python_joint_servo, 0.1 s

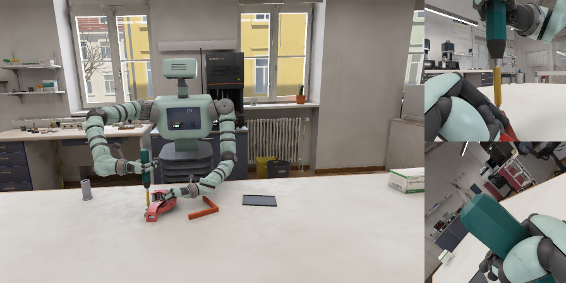R joints 89 53 -110 70 19 69 125, 558 -92 220, -50 87 -1, 86 50 -11, 0, tips 12 44 99, 17 32 101, 4 32 98. L joints 36 5 -22 66 110 -44 -29, 536 -85 51, -8 -86 -50, -79 36 -50, 0, tips 17 -37 68, 15 -39 104, 5 -37 62. Torso joints 224. Base. Camera 1517 77 515, -97 5 -22, 6 100 -3
right.servo_j([1.555, 0.919, -1.926, 1.226, 0.336, 1.198, 2.186])
right.gripper.move(0.000)
right.move_thumb(0.012, 0.044, 0.099)
right.move_index(0.017, 0.032, 0.101)
right.move_middle(0.004, 0.032, 0.098)
left.servo_j([0.628, 0.086, -0.380, 1.152, 1.918, -0.765, -0.513])
left.gripper.move(0.000)
left.move_thumb(0.017, -0.037, 0.068)
left.move_index(0.015, -0.039, 0.104)
left.move_middle(0.005, -0.037, 0.062)
torso.move(0.224)
base.move(0.000, 0.000, 0.000)

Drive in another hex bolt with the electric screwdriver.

right.servo_j([1.550, 0.915, -1.928, 1.217, 0.332, 1.200, 2.184])
right.move_thumb(0.015, 0.060, 0.091)
right.move_index(0.015, 0.018, 0.091)
right.move_middle(0.004, 0.034, 0.099)
left.servo_j([0.630, 0.085, -0.379, 1.147, 1.920, -0.767, -0.515])
left.move_index(0.015, -0.040, 0.105)
left.move_middle(0.005, -0.037, 0.063)
